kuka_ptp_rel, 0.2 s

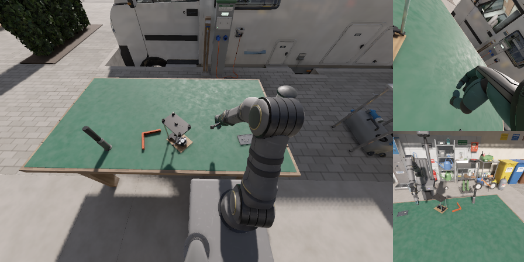R joints 5 27 8 119 16 0 -26, 507 40 141, -3 -4 -100, 98 17 -4, 0, tips 15 30 90, 15 49 92, 5 36 63. Torso joints 591. Base. Head 1 55. Camera 12 160 792, 58 1 -82, 2 -100 0

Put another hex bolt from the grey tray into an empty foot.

PTP_REL {A1 -10.61, A2 1.26, A3 -11.46, A4 0.41, A5 5.28, A6 -0.96, A7 4.29}
